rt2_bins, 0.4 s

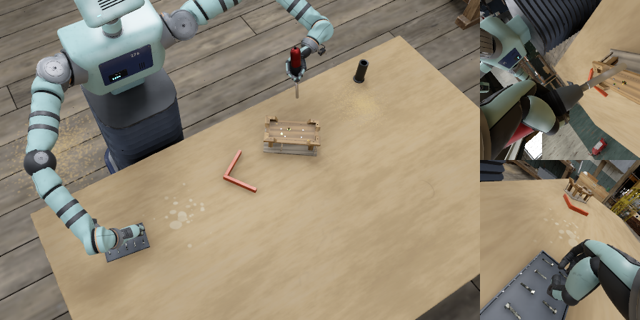R 571 -238 29, -21 1 -98, 10 100 -1, 5, tips 14 27 91, 15 52 92, 5 36 62. L 432 500 249, 82 -46 -33, 54 83 17, 0, tips 12 -34 101, 17 -41 102, 4 -37 101. Base. Camera 1260 -231 1492, -44 27 -86, 51 86 0

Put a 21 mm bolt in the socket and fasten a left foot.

0 113 128 112 129 128 133 238 128 128 128 128 128 128 128 128 128 119 88 119 129 106 114 255 128 128 128 128 128 128 128 128 128 128 128 128
